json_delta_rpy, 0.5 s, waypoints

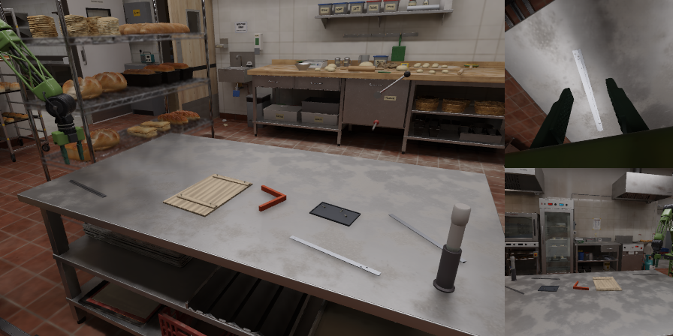R 812 186 102, 0 0 -100, 47 88 0, 53. Base. Camera 1794 -1033 601, -15 91 -38, 99 15 -3

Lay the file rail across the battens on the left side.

{"arm": {"position": {"x": 20.5, "y": -26.8, "z": -70.9}, "rotation": {"roll": 0.0, "pitch": 0.1, "yaw": -0.4}, "grip": 0.31}, "base": {"forward": 0.2, "left": -0.1, "turn_left": 0.0}}
